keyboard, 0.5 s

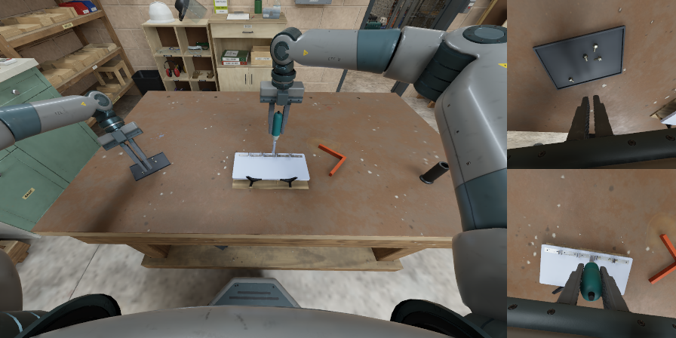R 85 397 518, 0 100 0, 100 0 -1, 32. L -422 523 442, 40 85 -35, 79 -13 60, 9. Base. Camera 577, 0 77 64, 100 0 0

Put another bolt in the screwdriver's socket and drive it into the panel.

R> x32 L> a21 f17 s3 k3 q4 j3
